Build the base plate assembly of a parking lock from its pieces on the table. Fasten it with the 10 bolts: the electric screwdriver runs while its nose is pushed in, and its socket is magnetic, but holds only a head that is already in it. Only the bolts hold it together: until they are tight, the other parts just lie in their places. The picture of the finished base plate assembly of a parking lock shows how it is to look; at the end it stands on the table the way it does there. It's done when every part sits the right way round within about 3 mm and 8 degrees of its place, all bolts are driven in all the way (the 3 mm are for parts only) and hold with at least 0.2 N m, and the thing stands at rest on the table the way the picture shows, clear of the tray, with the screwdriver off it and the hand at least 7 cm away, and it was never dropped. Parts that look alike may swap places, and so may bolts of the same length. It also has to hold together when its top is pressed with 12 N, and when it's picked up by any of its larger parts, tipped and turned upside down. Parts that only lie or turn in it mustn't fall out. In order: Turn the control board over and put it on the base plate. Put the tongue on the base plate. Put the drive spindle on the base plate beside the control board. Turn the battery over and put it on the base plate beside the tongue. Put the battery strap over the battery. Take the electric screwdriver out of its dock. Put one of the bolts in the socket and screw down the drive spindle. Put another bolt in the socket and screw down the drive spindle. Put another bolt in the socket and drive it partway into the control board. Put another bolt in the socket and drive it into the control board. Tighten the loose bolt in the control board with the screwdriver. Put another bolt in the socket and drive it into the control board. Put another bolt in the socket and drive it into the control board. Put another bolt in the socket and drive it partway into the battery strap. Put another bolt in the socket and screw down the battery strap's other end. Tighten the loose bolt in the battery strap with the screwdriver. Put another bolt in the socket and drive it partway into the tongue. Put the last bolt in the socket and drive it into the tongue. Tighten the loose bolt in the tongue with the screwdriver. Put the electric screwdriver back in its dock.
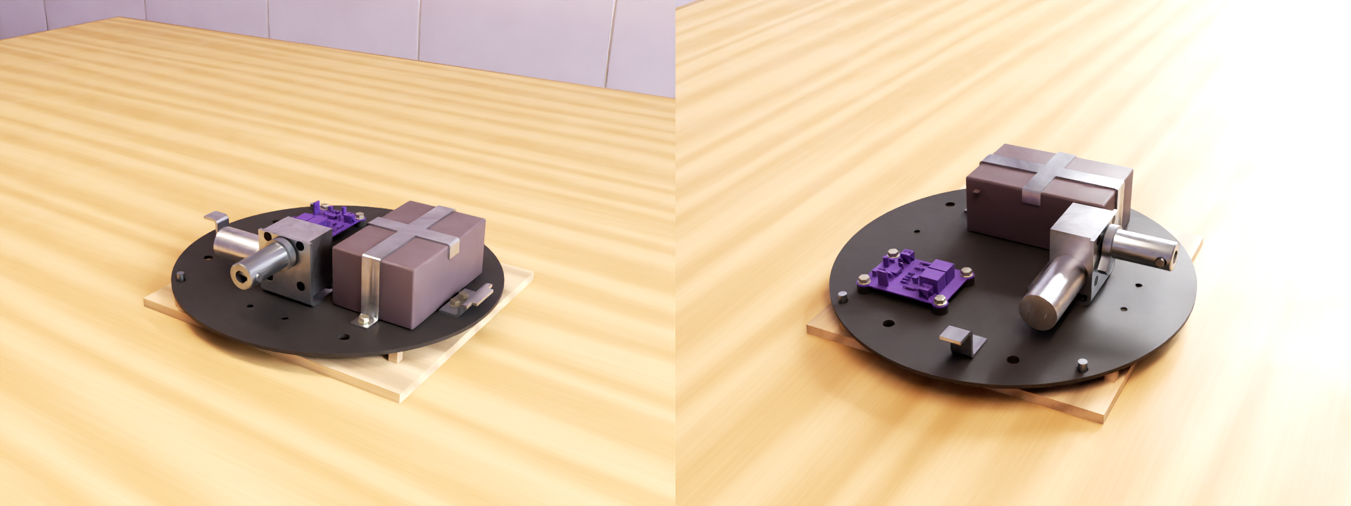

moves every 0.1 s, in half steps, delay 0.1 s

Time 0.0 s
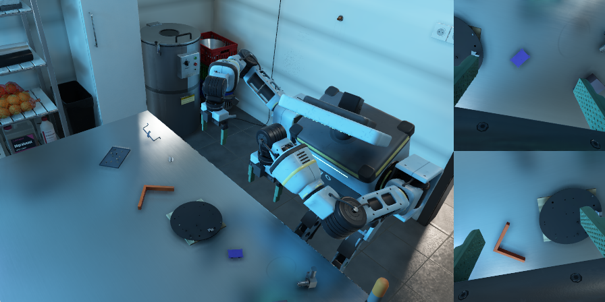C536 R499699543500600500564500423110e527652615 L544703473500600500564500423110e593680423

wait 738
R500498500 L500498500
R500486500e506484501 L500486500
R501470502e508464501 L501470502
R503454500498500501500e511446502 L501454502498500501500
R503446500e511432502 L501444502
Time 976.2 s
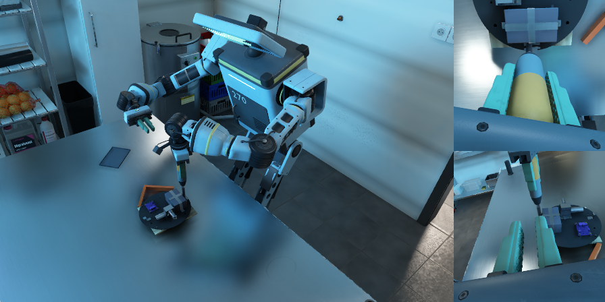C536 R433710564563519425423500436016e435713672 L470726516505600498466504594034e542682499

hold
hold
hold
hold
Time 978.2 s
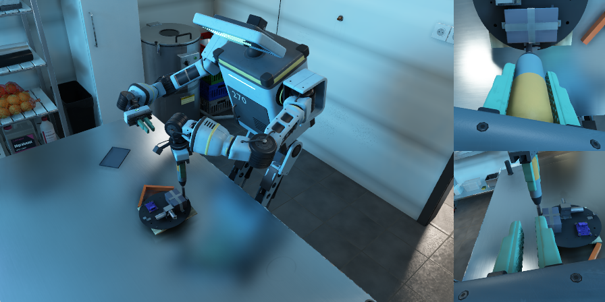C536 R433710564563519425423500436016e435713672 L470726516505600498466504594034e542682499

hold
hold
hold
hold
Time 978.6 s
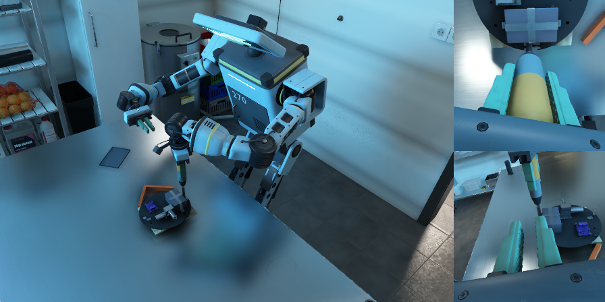C536 R433710564563519425423500436016e435713672 L470726516505600498466504594034e542682499

hold
hold
hold
hold
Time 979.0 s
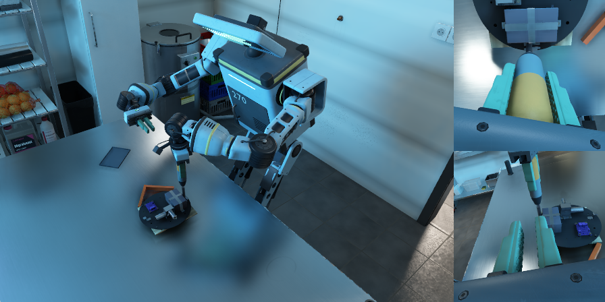C536 R433710564563519425423500436016e435713672 L470726516505600498466504594034e542682499

hold
hold
hold
hold
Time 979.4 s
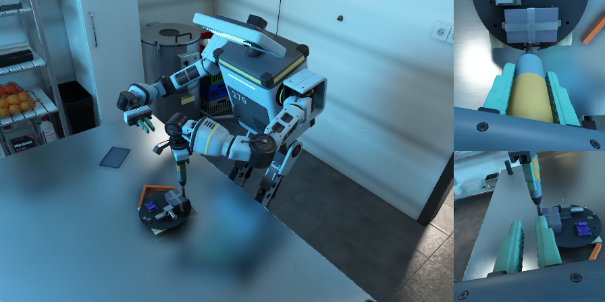C536 R433710564563519425423500436016e435713672 L470726516505600498466504594034e542682499

hold
hold
hold
hold
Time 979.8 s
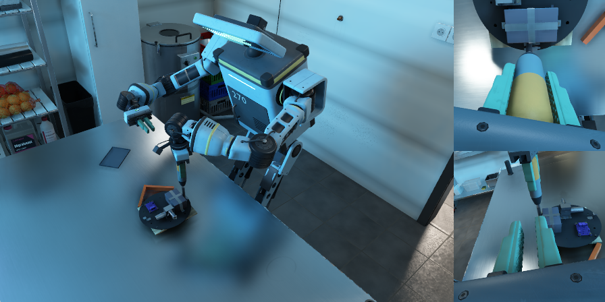C536 R433710564563519425423500436016e435713672 L470726516505600498466504594034e542682499

hold
hold
hold
hold
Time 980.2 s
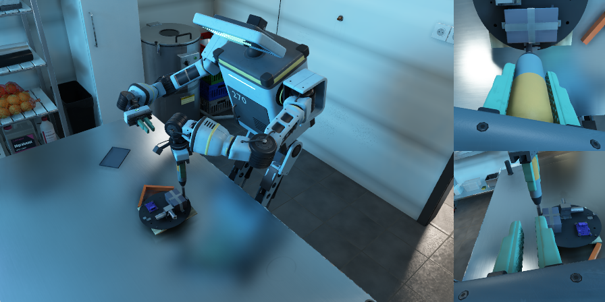C536 R433710564563519425423500436016e435713672 L470726516505600498466504594034e542682499

hold
hold
hold
hold
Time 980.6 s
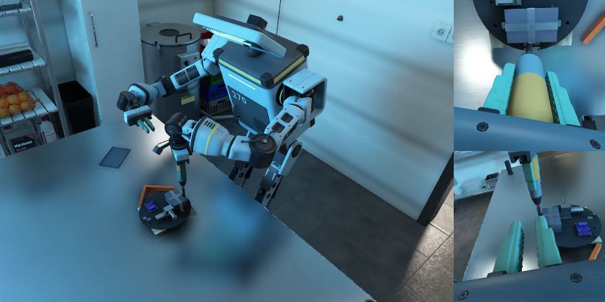C536 R433710564563519425423500436016e435713672 L470726516505600498466504594034e542682499

hold
hold
hold
hold
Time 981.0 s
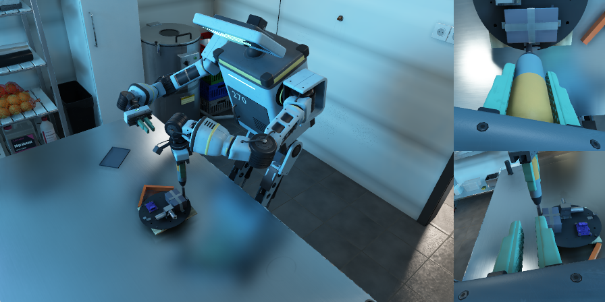C536 R433710564563519425423500436016e435713672 L470726516505600498466504594034e542682499

hold
hold
hold
hold
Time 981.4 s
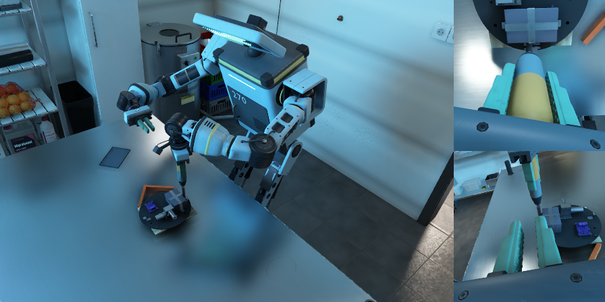C536 R433710564563519425423500436016e435713672 L470726516505600498466504594034e542682499

hold
hold
hold
hold
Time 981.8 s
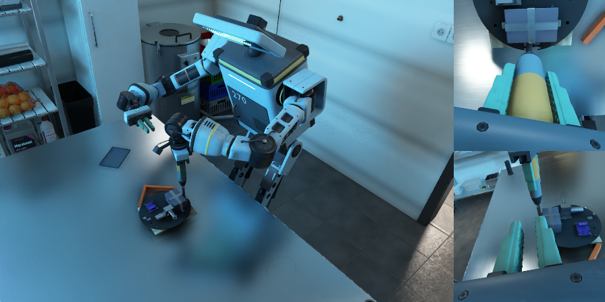C536 R433710564563519425423500436016e435713672 L470726516505600498466504594034e542682499

hold
hold
hold
hold
